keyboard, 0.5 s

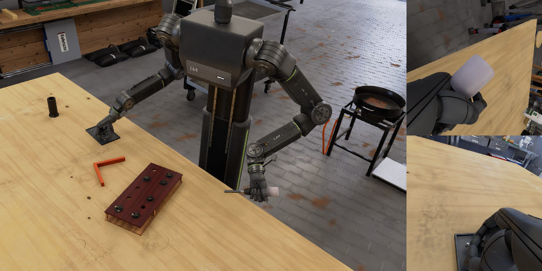R -368 1018 1381, 6 93 -37, -99 0 -15, 0, tips 15 33 90, 16 44 92, 6 36 59, -8 34 53, -18 33 47. L 279 931 961, -22 -12 -97, -38 -90 20, 0, tips 29 -53 86, 17 -30 59, 5 -29 59, -7 -25 55, -18 -25 53. Base. Camera 1787, 4 57 82, 100 -8 0

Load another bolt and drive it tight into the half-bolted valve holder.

R> r11 s1
